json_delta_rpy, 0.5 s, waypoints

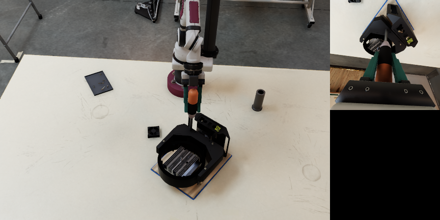R 379 40 244, 46 4 -89, -9 100 0, 35. Camera 1338 30 1267, -68 -6 -73, -9 100 0

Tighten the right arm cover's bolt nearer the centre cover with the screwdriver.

{"arm": {"position": {"x": -0.1, "y": -0.1, "z": -6.8}, "rotation": {"roll": 0.1, "pitch": 0.2, "yaw": -0.7}, "grip": 0.32}}
